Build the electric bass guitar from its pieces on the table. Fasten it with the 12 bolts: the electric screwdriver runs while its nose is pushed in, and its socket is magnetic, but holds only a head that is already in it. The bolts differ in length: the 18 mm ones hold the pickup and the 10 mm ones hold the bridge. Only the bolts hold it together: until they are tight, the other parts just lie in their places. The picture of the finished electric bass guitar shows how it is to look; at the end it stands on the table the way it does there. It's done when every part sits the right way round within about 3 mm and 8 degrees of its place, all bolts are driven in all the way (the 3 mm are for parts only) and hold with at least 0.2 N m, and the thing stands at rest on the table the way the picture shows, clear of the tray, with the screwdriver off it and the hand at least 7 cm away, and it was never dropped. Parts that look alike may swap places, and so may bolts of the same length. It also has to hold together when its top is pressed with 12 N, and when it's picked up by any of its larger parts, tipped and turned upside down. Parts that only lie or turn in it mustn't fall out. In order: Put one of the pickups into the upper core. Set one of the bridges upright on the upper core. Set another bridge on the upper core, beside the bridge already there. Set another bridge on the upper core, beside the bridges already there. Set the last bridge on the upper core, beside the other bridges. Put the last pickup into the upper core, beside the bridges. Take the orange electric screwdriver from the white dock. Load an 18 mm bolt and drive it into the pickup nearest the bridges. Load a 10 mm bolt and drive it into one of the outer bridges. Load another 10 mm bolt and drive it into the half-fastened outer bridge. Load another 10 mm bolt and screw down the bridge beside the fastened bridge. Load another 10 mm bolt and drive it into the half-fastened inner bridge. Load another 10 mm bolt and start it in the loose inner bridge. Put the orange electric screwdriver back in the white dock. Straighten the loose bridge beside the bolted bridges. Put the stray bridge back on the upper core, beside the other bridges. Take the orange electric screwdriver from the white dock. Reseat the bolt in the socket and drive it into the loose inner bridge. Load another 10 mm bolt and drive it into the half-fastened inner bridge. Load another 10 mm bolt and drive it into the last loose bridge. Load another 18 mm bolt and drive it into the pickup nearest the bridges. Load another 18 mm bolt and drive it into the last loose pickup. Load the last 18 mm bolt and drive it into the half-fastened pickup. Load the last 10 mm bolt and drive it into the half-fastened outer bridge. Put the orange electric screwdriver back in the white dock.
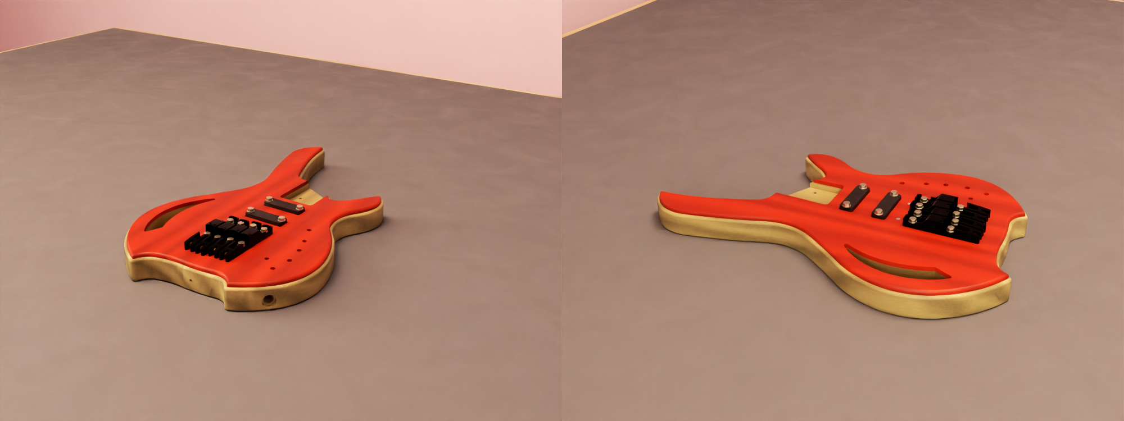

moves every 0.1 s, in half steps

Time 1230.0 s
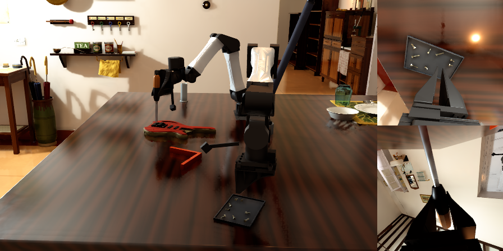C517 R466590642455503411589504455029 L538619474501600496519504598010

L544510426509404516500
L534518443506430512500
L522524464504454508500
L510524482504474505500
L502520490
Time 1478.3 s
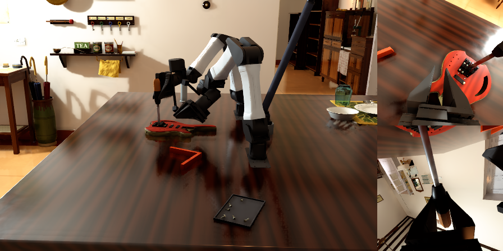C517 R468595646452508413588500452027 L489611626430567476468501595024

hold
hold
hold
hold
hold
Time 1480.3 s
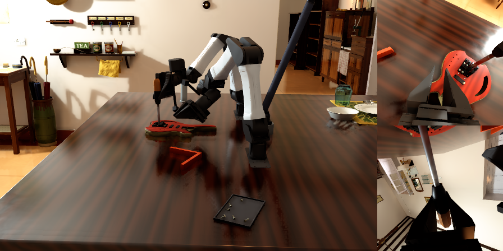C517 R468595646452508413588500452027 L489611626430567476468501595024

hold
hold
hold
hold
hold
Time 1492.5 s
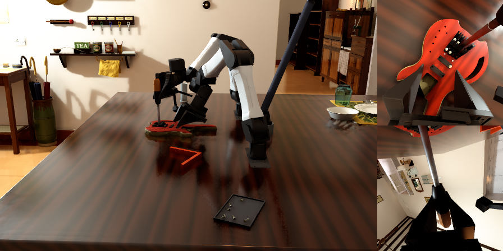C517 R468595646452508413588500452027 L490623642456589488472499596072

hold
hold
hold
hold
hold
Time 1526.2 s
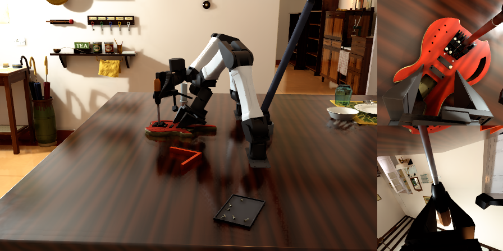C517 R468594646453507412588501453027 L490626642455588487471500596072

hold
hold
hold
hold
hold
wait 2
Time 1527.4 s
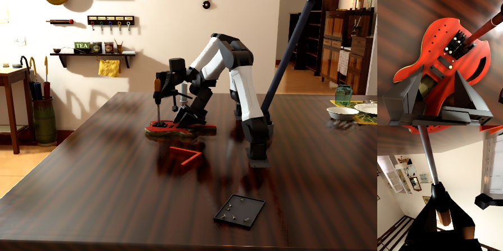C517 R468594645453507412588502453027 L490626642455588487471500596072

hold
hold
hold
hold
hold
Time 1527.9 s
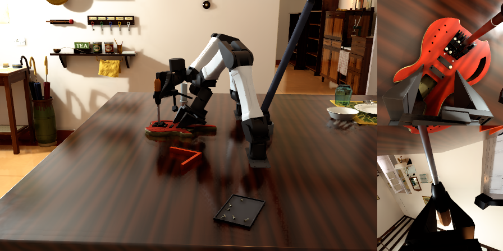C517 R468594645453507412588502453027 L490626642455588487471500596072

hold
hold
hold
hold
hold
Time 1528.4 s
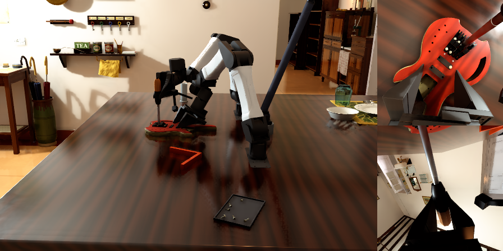C517 R468594645453507412588502453026 L490626642455588487471500596072

hold
hold
hold
hold
hold
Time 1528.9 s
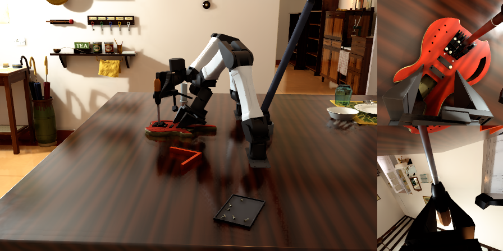C517 R468594645453507412588502453027 L490626642455588487471500596072

hold
hold
hold
hold
hold
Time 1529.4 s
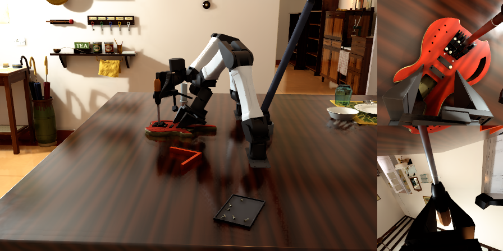C517 R468594645453507412588502453027 L490626642455588487471500596072

hold
hold
hold
hold
hold
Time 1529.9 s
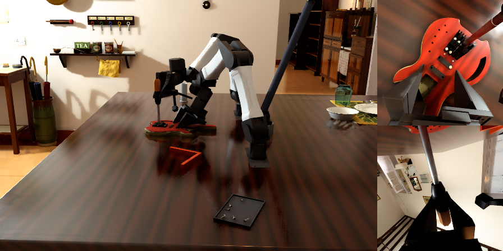C517 R468594645453507412588502453027 L490626642455588487471500596072

hold
hold
R499486497
R497480498497500508500
R495474497496500509500
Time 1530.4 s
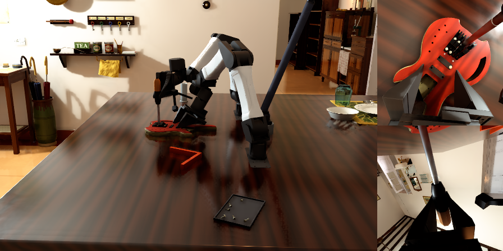C517 R468594645453507412588502453027 L490626642455588487471500596072

R495472497495500511500
R493468495495500514500
R495464494494500515500
R493460493493498517500
R493456493
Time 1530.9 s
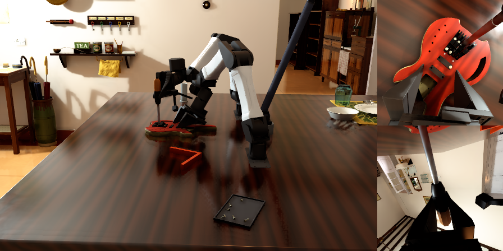C517 R468593645452507412588502452027 L490626642455588487471500596072

R493452493492498519500
R493448493492498522500
R493444493491498523500
R492440494490498525500
R492436494489498526500
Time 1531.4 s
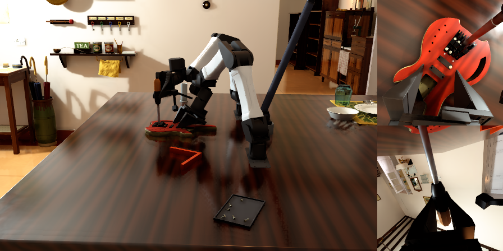C517 R468593645453507412588502453027 L490626642455588487472500596072

R492434494488498528500
R491430492
R491426492488498531500
R491424492
hold
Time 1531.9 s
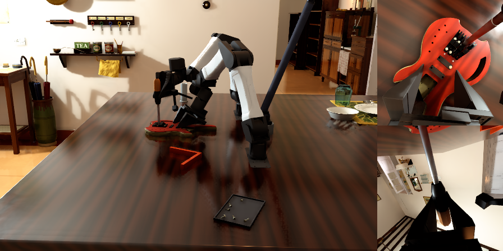C517 R468593645452507412588502453027 L490626642455588487472500596072

R490426493
R490426493
hold
hold
hold
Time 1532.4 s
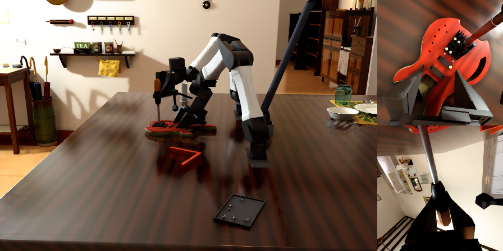C517 R468593646452507412588502452027 L490626642455588487472500596072

R491426492486498531500
hold
hold
hold
hold
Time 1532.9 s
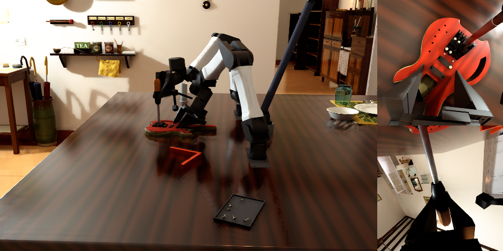C517 R468593646452507412588502452027 L490626642455588487472500596072

hold
hold
hold
hold
hold
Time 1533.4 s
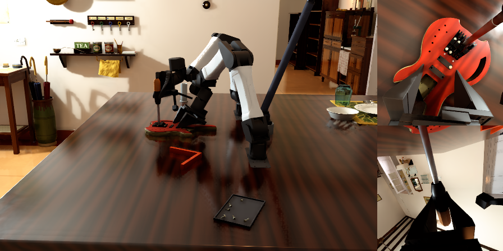C517 R468593646452507413588502452027 L490626642455588487472500596072

hold
hold
hold
hold
hold
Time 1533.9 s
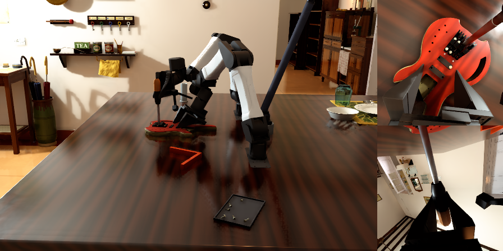C517 R468593646452507413588502452027 L490626642455588487472500596072

hold
hold
hold
hold
hold
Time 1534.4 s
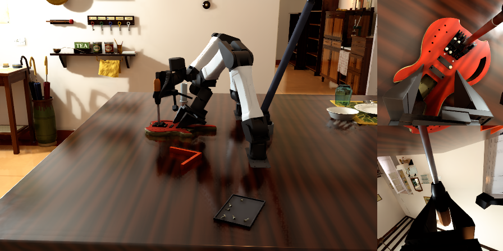C517 R468593646452507413588502452027 L490626642455588487472500596072

hold
hold
hold
hold
hold
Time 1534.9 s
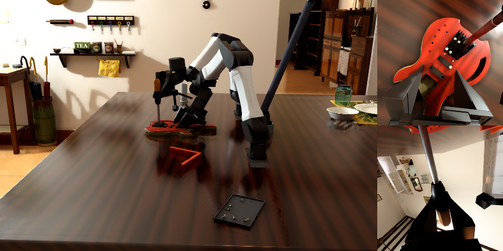C517 R468593646452507413588502452027 L490626642455588487472500596072

hold
L529544496
hold
hold
hold
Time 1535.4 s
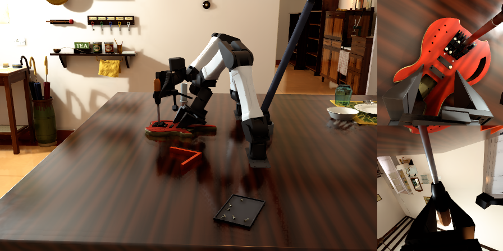C517 R468593646452507413588502452027 L490626642455588487472500596072

hold
hold
hold
hold
hold
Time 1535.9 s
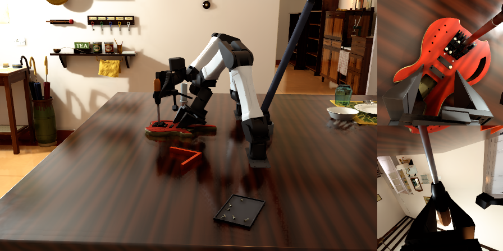C517 R468593646452507413588502452027 L490626642455588487472500596072

hold
hold
hold
hold
hold
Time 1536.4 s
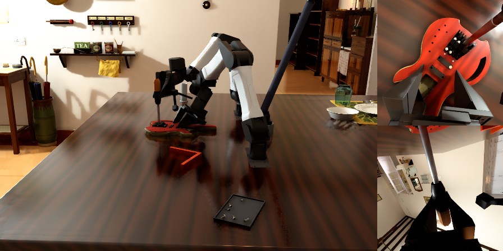C517 R468593646452507413588502452027 L490626642455588487472500596072

hold
hold
hold
hold
hold
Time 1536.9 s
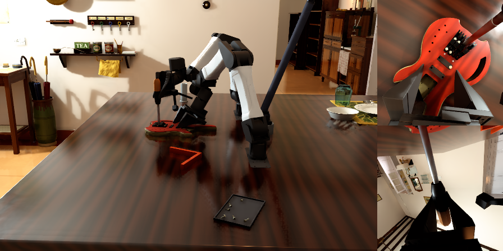C517 R468593646452507413588502452027 L490626642455588487472500596072

hold
hold
hold
hold
hold
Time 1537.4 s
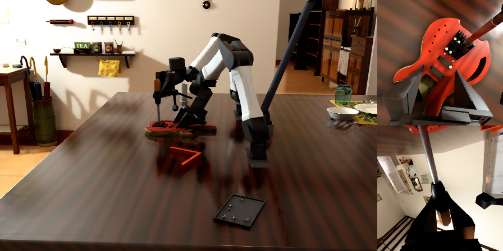C517 R468593646452507413588502452027 L490626642455588487472500596072

hold
hold
hold
hold
hold
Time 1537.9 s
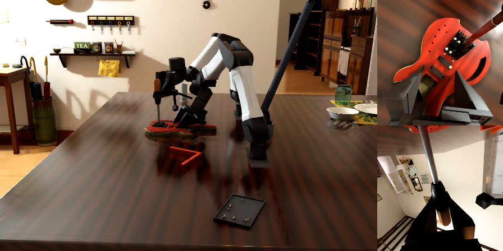C517 R468593646452507413588502452027 L490626642455588487472500596072

hold
hold
hold
hold
hold
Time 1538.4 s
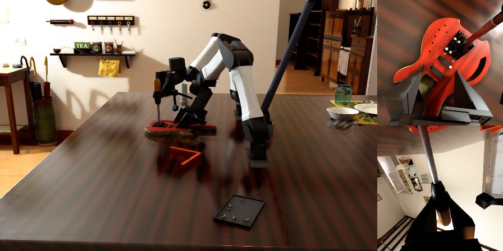C517 R468593646452507413588502452027 L490626642455588487472500596072

hold
hold
hold
hold
hold
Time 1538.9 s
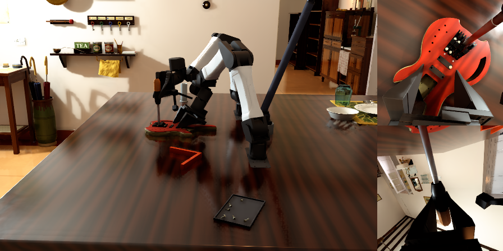C517 R468593646452507413588502452027 L490626642455588487472500596072

hold
hold
hold
hold
hold
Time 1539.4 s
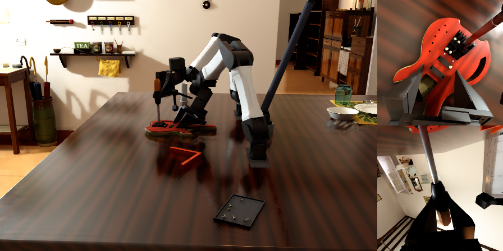C517 R468593646452507413588502452027 L490626642455588487472500596072

hold
hold
hold
hold
hold
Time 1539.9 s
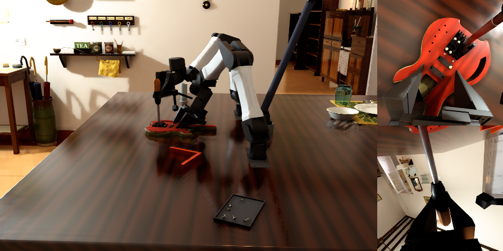C517 R468593646452507413588502452027 L490626642455588487472500596072

hold
hold
hold
hold
hold
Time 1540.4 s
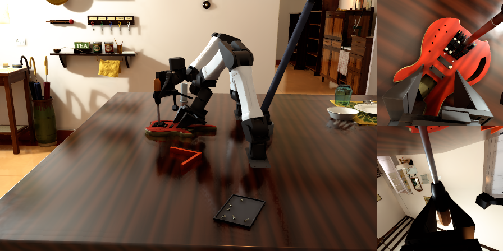C517 R468593646452507413588502452027 L490626642455588487472500596072

hold
hold
hold
hold
hold
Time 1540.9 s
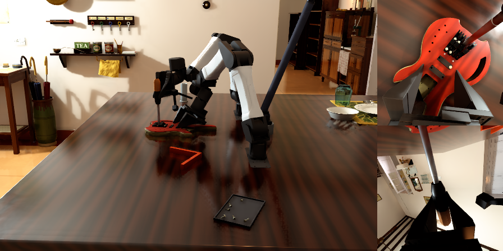C517 R468593646452507413588502452027 L490626642455588487472500596072

hold
hold
hold
hold
hold
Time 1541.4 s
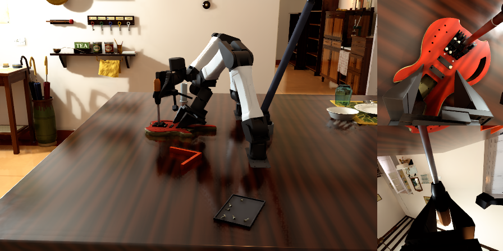C517 R468593646452507413588502452027 L490626642455588487472500596072

hold
hold
hold
hold
hold
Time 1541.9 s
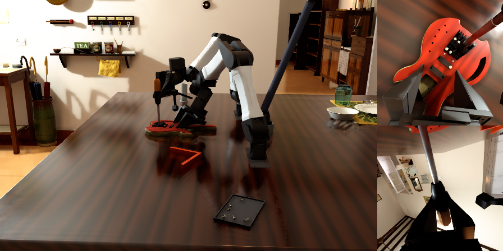C517 R468593646452507413588502452027 L490626642455588487472500596072

hold
hold
hold
hold
hold
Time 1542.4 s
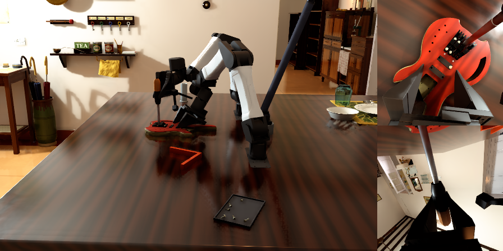C517 R468593646452507413588502452027 L490626642455588487472500596072

hold
hold
hold
hold
hold
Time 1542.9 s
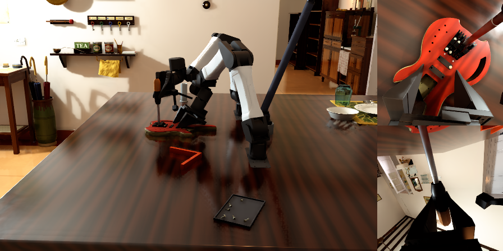C517 R468593646452507413588502452027 L490626642455588487472500596072

hold
hold
hold
hold
hold
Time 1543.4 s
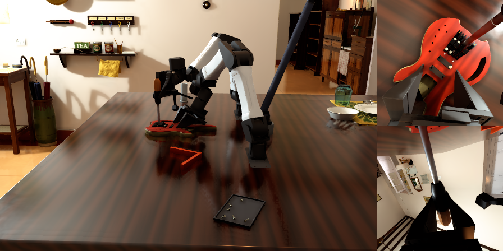C517 R468593646452507413588502452027 L490626642455588487472500596072

hold
hold
hold
hold
hold
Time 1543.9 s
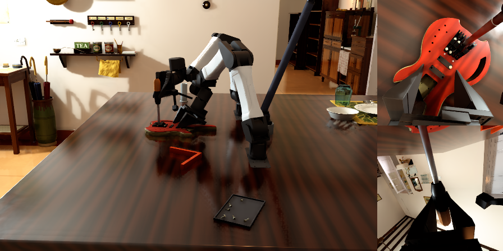C517 R468593646452507413588502452027 L490626642455588487472500596072

hold
hold
hold
hold
hold
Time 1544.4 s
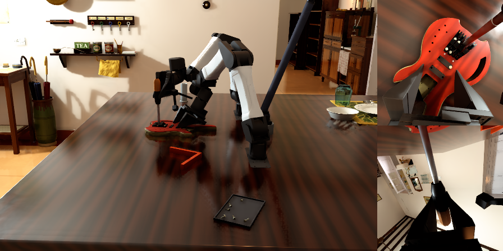C517 R468593646452507413588502452027 L490626642455588487472500596072

hold
hold
hold
hold
hold
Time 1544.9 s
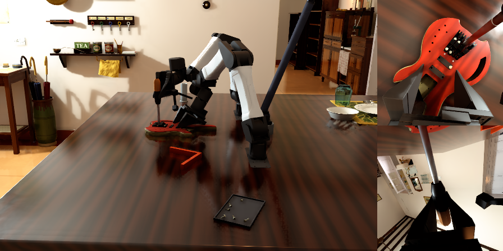C517 R468593646452507413588502452027 L490626642455588487472500596072

hold
hold
hold
hold
hold
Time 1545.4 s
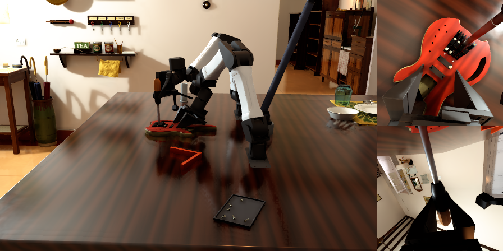C517 R468593646452507413588502452027 L490626642455588487472500596072

hold
hold
hold
hold
hold
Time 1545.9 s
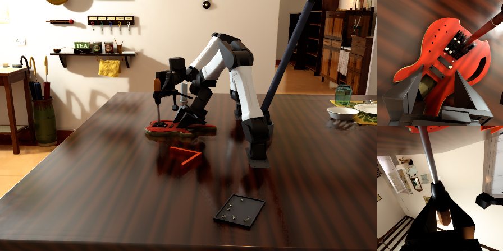C517 R468593646452507413588502452027 L490626642455588487472500596072

hold
hold
hold
hold
hold
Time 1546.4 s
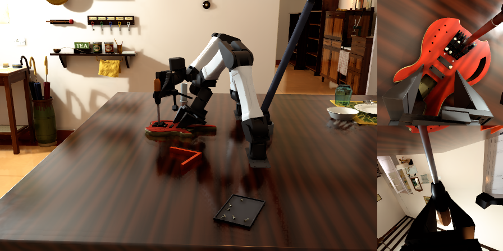C517 R468593646452507413588502452027 L490626642455588487472500596072

hold
hold
hold
hold
hold
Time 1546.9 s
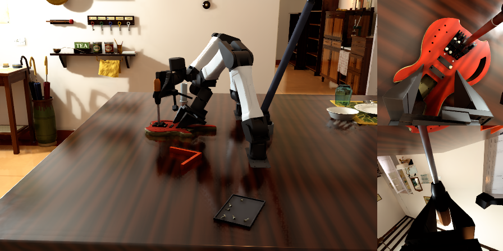C517 R468593646452507413588502452027 L490626642455588487472500596072

hold
hold
hold
hold
hold
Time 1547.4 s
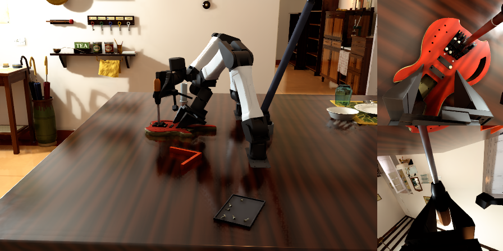C517 R468593646452507413588502452027 L490626642455588487472500596072

hold
hold
hold
hold
hold
